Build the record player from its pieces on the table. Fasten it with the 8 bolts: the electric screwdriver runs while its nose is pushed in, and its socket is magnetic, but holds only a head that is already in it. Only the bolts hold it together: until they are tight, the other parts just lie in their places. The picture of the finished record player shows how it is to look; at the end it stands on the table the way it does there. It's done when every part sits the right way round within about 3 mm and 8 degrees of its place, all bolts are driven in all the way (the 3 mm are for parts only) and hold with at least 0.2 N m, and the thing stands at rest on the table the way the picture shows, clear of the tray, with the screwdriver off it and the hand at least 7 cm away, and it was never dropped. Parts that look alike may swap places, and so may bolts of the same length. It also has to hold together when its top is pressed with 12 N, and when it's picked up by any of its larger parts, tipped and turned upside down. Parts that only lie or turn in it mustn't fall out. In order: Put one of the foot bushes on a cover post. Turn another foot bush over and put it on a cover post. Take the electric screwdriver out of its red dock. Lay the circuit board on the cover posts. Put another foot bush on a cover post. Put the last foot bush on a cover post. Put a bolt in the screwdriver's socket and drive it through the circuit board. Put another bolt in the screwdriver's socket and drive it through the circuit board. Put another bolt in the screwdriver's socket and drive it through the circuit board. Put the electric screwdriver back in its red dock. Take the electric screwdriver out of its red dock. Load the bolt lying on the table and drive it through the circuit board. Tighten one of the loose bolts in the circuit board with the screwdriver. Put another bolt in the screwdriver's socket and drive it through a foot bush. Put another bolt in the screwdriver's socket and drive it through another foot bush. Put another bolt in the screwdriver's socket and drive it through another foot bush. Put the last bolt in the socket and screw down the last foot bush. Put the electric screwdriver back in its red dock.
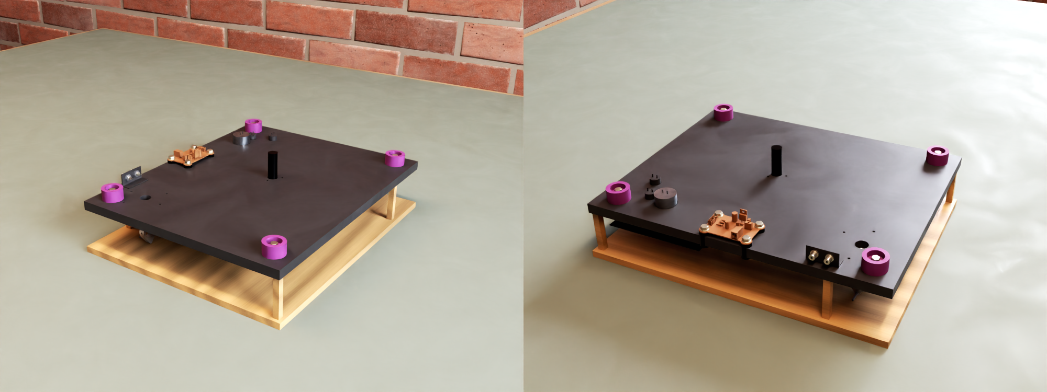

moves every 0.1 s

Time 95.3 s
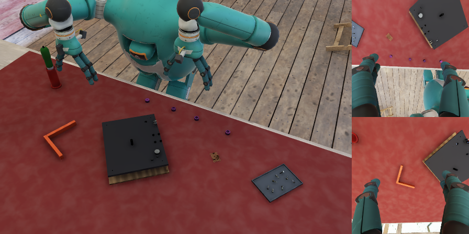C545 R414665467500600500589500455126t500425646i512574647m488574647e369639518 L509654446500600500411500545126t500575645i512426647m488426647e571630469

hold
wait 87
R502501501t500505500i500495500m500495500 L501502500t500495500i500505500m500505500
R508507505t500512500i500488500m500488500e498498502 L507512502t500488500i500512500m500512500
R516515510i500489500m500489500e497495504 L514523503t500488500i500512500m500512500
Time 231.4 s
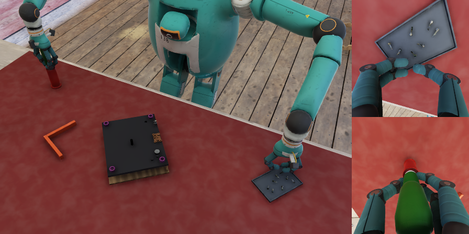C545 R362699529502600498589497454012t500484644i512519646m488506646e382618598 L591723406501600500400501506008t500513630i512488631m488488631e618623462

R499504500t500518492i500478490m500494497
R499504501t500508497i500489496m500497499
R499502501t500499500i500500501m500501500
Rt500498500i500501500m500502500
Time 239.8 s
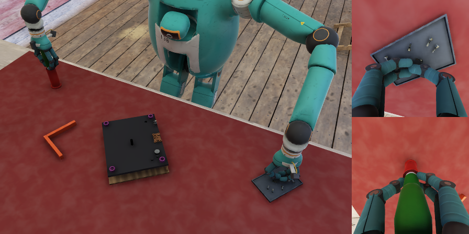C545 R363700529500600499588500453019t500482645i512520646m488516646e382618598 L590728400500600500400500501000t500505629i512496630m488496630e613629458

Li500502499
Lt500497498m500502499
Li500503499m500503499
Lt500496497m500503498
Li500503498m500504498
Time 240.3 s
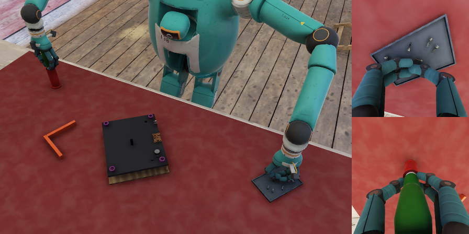C545 R363700529500600499588500453019t500482645i512520646m488516646e382618598 L590728400500600500400500502000t500505629i512496630m488496630e613629458

Lt500495497
Li500503498
Lm500505497
Lt500494496i500504498
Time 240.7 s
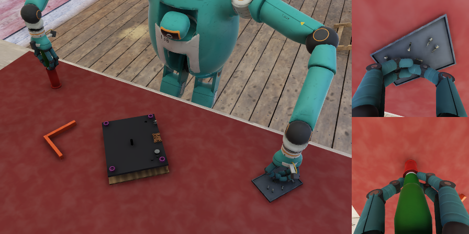C545 R362700529500600499588500453019t500482645i512520646m488516646e382618598 L590728400500600500400500502000t500505629i512497629m488496630e613629458

hold
hold
hold
hold
hold
hold
hold
hold
hold
hold
hold
hold
hold
hold
hold
hold
Ri500480492
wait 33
Rm500484494
hold
hold
hold
hold
hold
hold
hold
hold
hold
hold
R501503501 L495498502500499502500
R501498501 L486494507501497507500
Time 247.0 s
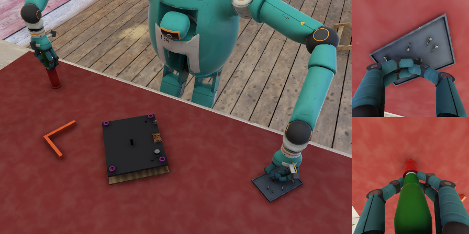C545 R363700529500600499588500453019t500482645i512520646m488516646e382618598 L589727400499600500400499501000t500505629i512497629m488496630e613629458

R501490501 L477489512503496512500
R501480501 L472486515504496515500
R501470501 L469486518505495518500
R501464500 L466486519506494520500
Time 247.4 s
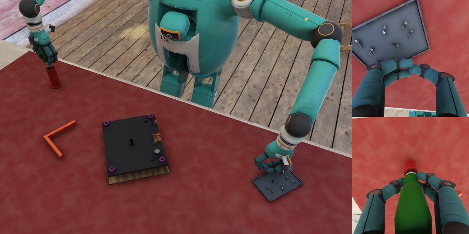C545 R363692530500600500588500453019t500482645i512520646m488516646e382614599 L576721407477597505403477494000t500505629i512497629m488496630e618626461

R501462500 L463486520506494521500
R500461500 L460487521507495522500
R505464497 L460488522508495522500e505503504
R520472487500502499500 L460489521508495522500t500495497
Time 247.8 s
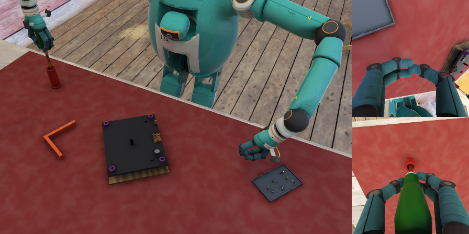C545 R364676529500600500588500453019t500482645i512520646m488516646e384608601 L558715416446584511416449482000t500504629i512497629m488496630e621626464

R534482477500505498500 L459490521509495522500
R541490473500506498500e493511481 L458491521510495522500
R544496472500506498500 L459493521510496522500
R546499471500506498500 L459495522510496522500
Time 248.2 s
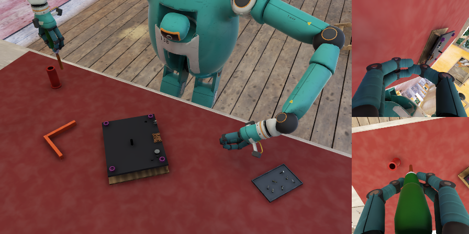C545 R381671518503600500584497446019t500482645i512520646m488516646e381613593 L539711426422560517438428467000t500504629i512497629m488496630e622634465

R546497470500506498500e494517468 L458495521510496522500
R546499470500506497500 L457499522511497522500m500504498
R546498470500506497500 L458499521510498522500
R548503472501506497500 L462506522511499520500
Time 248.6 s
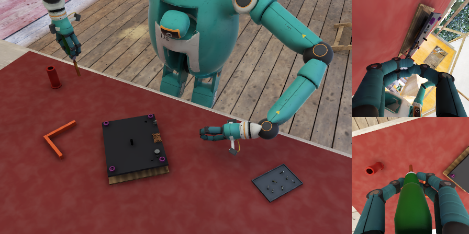C545 R402670505506600499579495438019t500482645i512520646m488516646e379621577 L520708436406528520466419453000t500504629i512497629m488496630e618650467

R546496471499506498500i500479492 L464500517509499519500
R545496472499506497500 L468500515508499516500i500503499e484534504
R544498473500506497500 L476501512506499512500
R544498472500506498500 L488501506
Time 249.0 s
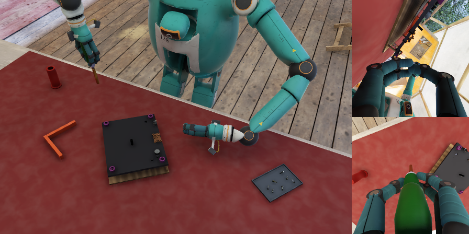C545 R422670492509600499572492431019t500482645i512520646m488516646e381627558 L506708442402502521486420442000t500504629i512497630m488496630e611665469

R545495470500506498500e516502455 Lt500496497
R546497471500506497500 L501501501i500503498
R547497472500506497500
R546498472500506497500
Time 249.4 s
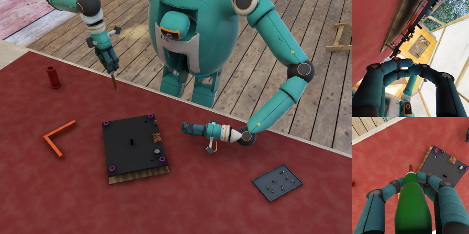C545 R442668479512599498565490425019t500482645i512520646m488516646e390628537 L505708443402500521487419442000t500504629i512497630m488496630e611666469

R545497471500506498500
R545496470500506498500 L500500500
R546496471500505497500
R547497472500505497500
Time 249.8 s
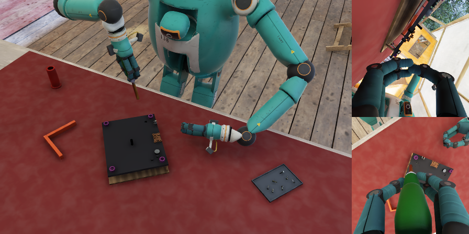C545 R462667466515599497558489419019t500482645i512520646m488515646e403629520 L505708443402501521487419442000t500504629i512497630m488496630e611666469

R546497472500506498500
R545497472500506498500
R544498472500506497500
R544499472500506497500
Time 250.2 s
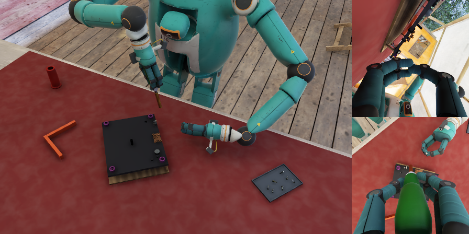C545 R483666453518598497550488414019t500482645i512520646m488515646e421627507 L505708443402501521487419442000t500504629i512497630m488496630e611666469

R541501474500505498500
R531507480499504499500
R520512487499503499500e518501493
R508511495
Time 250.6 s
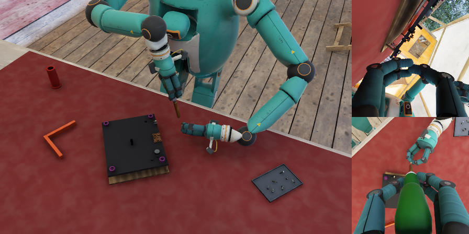C545 R497669444520598496544488411019t500482645i512520646m488515646e435627500 L505708443402501521487420442000t500504629i512497630m488496630e611666469

R501507499
R499503501
hold
R500500500
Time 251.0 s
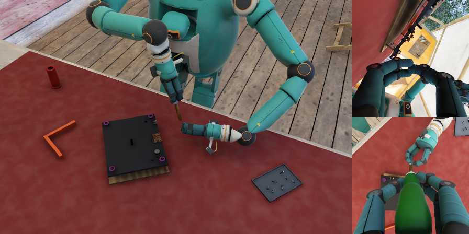C545 R497671444520598496544487411019t500482645i512520646m488515646e435628500 L505708443402501521487419442000t500504629i512497630m488496630e611666469

Rt500522490
hold
hold
hold
hold
hold
Ri500479491
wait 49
R500500500
R501504501
